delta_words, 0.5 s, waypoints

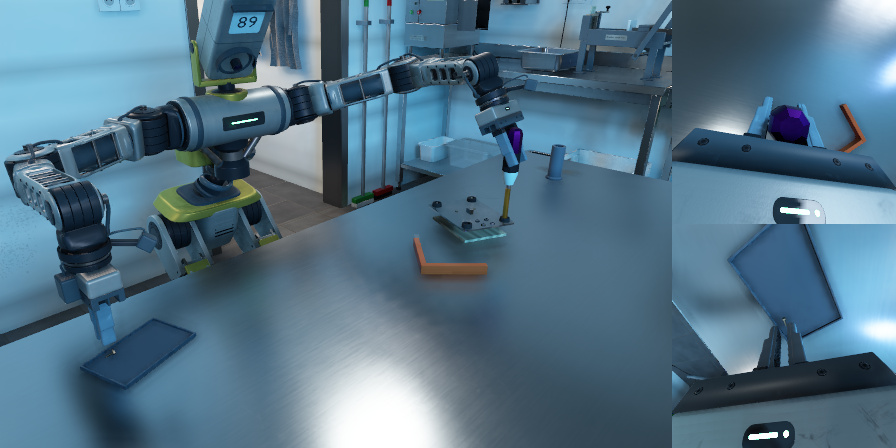R -353 476 677, 2 100 1, 68 0 -73, 11. L 391 335 1117, 38 86 -35, -69 1 -73, 32. Base. Camera 521, 0 40 92, 100 0 0

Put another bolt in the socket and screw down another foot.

R left 5 down 9 near 7 tipnear 1 tipleft 1 L down 7 tipaway 0 close 10 B500500500
